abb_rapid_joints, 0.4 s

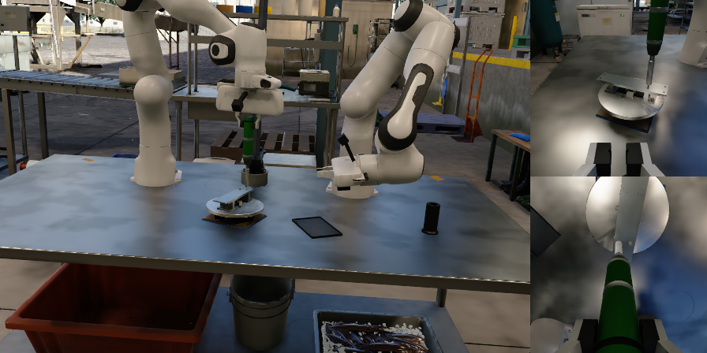R joints 93 -13 -42 136 -10 54 74, 359 6 1046, -1 0 -100, -26 -96 0, 30. L joints -74 31 62 150 64 63 23, 428 224 927, 0 -99 -11, -100 0 0, 11. Camera 1883 149 1309, -96 -6 -27, -7 100 4
T_ROB_R: MoveAbsJ [93.4,-12.7,-41.8,136.4,-10.2,53.8,73.6], vmax, fine, tool0;
T_ROB_R: g_MoveTo 29.6;
T_ROB_L: MoveAbsJ [-74.1,31.1,62.0,150.3,63.7,63.2,23.2], vmax, fine, tool0;
T_ROB_L: g_MoveTo 10.7;

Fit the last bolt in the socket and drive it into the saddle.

T_ROB_R: MoveAbsJ [93.3,-12.3,-41.9,136.9,-10.0,52.9,73.3], vmax, fine, tool0;
T_ROB_R: g_MoveTo 0.3;
T_ROB_L: MoveAbsJ [-74.1,31.2,62.0,150.3,63.7,63.2,23.1], vmax, fine, tool0;
